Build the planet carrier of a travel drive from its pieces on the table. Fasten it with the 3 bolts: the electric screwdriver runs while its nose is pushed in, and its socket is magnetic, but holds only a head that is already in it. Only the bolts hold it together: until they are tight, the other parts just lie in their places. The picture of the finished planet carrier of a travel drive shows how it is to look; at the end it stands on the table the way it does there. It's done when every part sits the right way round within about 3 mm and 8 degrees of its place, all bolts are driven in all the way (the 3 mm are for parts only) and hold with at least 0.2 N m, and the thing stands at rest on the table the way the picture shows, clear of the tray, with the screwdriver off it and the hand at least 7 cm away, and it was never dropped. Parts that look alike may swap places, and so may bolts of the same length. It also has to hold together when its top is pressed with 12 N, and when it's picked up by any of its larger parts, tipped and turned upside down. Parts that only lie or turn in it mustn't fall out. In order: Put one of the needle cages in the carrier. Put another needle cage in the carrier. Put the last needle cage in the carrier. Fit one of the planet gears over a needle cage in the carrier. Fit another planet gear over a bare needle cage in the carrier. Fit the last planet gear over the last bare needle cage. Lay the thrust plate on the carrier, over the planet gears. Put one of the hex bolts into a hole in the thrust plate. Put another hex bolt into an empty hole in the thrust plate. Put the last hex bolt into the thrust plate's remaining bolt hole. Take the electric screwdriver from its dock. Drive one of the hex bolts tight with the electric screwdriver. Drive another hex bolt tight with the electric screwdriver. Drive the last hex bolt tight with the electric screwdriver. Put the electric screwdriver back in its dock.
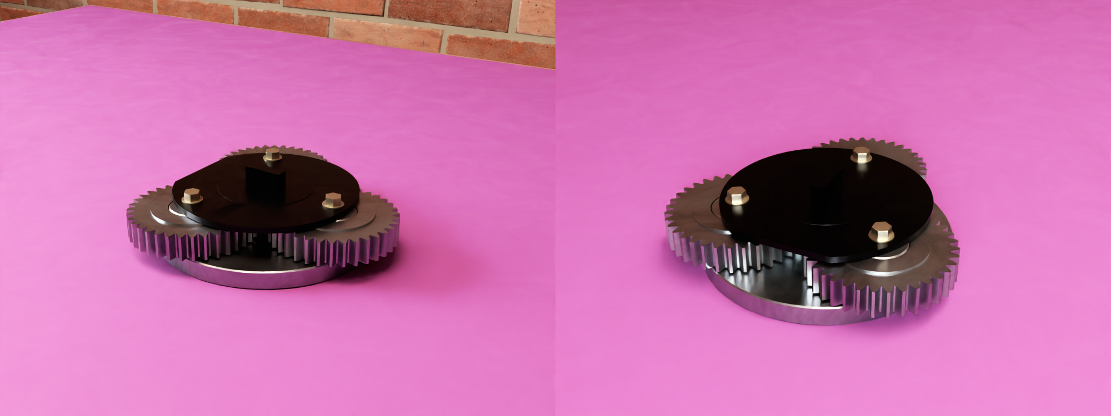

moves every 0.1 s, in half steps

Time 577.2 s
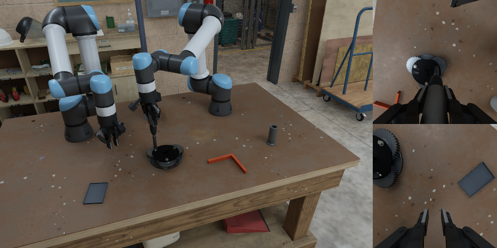C532 R418671488500600501436501423024 L460657510508600498437506578034

hold
L500514500
hold
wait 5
L502512501
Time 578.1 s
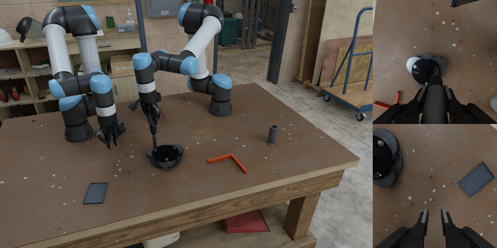C532 R418671488500600501436501423024 L460657510508600498437506578034

hold
hold
L500514500
hold
L500514500500500500500
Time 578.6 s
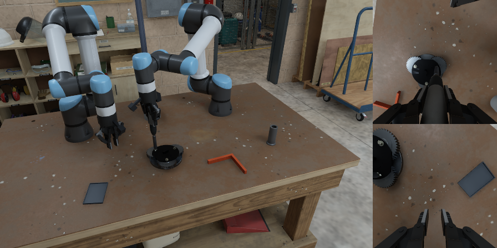C532 R418671488500600501436501423024 L460657510508600498437506578034

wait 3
L502512501
hold
hold
L500514500
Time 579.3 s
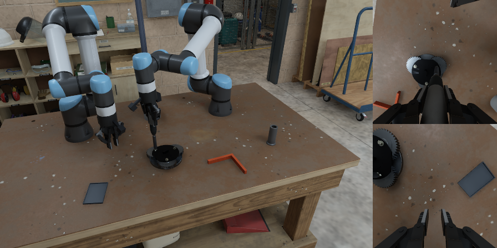C532 R418671488500600501436501423024 L460657510508600498437506578034

hold
hold
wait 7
L502512501
hold
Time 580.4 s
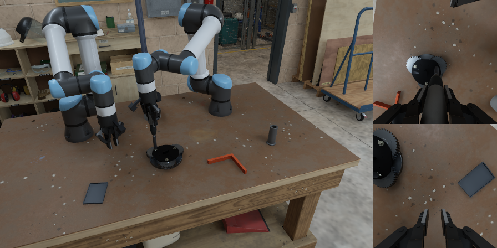C532 R418671488500600501436501423024 L460657510508600498437506578034

hold
L500514500
hold
hold
L501512503
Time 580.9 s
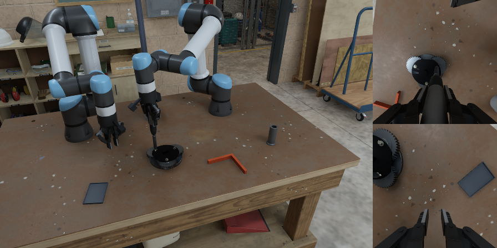C532 R418671488500600501436501423024 L460657510508600499437506578034

hold
hold
L500514500
hold
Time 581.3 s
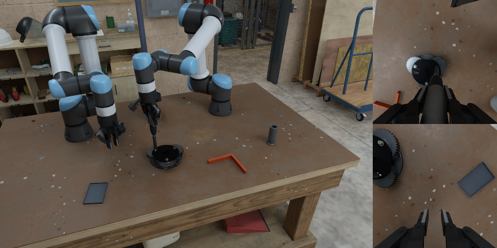C532 R418671488500600501436501423024 L460657510508600498437506578034

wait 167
L500512500
hold
L501514498
hold
hold
